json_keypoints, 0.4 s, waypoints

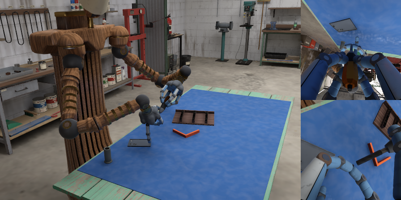R 529 -47 130, -11 63 -77, 98 17 0, 0, tips 0 -8 162, 118 0 176, 0 7 162, -118 0 176. L 548 81 236, -15 -79 -60, 62 40 -68, 25, tips 0 21 179, 22 0 178, 0 -23 179, -21 0 178. Base. Camera 1338 -1448 866, -48 81 -33, 87 50 -3
{"right": {"points": [542.7, -122.8, 222.4, 519.4, -49.0, 130.1, 539.1, -45.6, 130.1], "thumb": [0.0, -8.1, 162.0], "index": [118.4, -0.1, 175.8], "middle": [-0.2, 7.0, 162.1], "ring": [-118.1, 0.1, 175.8]}, "left": {"points": [566.0, 175.5, 307.9, 561.9, 90.0, 220.9, 534.4, 72.2, 251.1], "thumb": [0.0, 20.8, 179.2], "index": [21.6, 0.1, 178.2], "middle": [-0.2, -23.4, 179.0], "ring": [-21.4, -0.2, 178.4]}, "base": [0.0, 0.0, 0.000]}

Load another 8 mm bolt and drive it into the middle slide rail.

{"right": {"points": [542.1, -119.4, 226.6, 519.2, -45.4, 134.4, 538.9, -42.0, 134.5], "thumb": [0.0, -5.0, 159.1], "index": [118.2, 0.0, 175.9], "middle": [0.0, 2.8, 158.9], "ring": [-118.5, 0.1, 175.6]}, "left": {"points": [565.6, 175.7, 308.7, 556.9, 87.0, 227.0, 538.7, 75.2, 247.1], "thumb": [3.0, -6.2, 162.2], "index": [-9.5, 0.9, 158.2], "middle": [-0.3, 14.7, 153.0], "ring": [7.4, -0.5, 160.1]}, "base": [0.0, 0.1, 0.000]}
